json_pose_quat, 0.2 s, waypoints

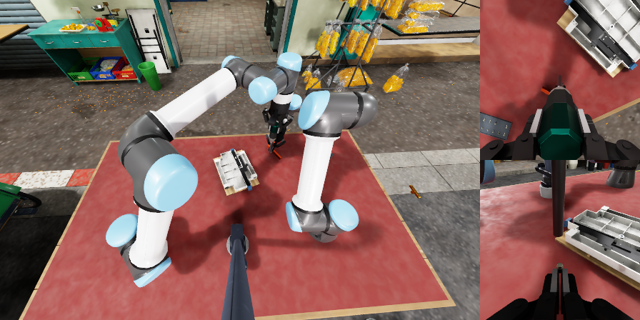R 484 -229 106, -79 46 -40, 50 87 0, 2. L 439 -200 326, -1 -1 -100, 50 87 -1, 33. Camera -89 -5 852, 56 -4 -83, -6 -100 0
{"right": {"position": [0.484, -0.229, 0.106], "rotation": [0.528, -0.218, -0.809, -0.140], "gripper": 0.002}, "left": {"position": [0.439, -0.200, 0.326], "rotation": [0.003, -0.258, -0.966, 0.007], "gripper": 0.033}}

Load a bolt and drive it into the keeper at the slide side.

{"right": {"position": [0.465, -0.214, 0.106], "rotation": [0.537, -0.215, -0.803, -0.146], "gripper": 0.000}, "left": {"position": [0.439, -0.200, 0.327], "gripper": 0.000}}
